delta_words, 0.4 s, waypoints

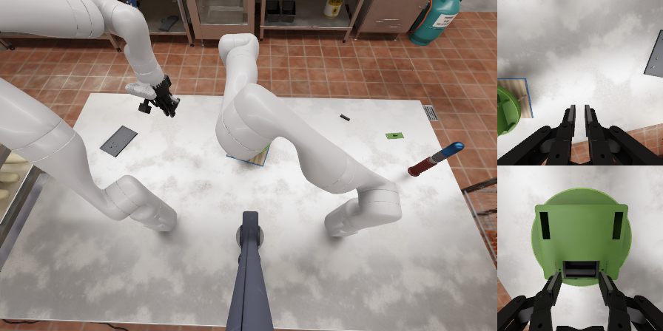R -26 657 517, 0 100 1, -31 1 -95, 56. L -294 585 514, 0 100 0, -95 0 31, 14. Camera 805, 0 90 44, 100 0 0

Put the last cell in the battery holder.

R up 35 L right 0 tipaway 0
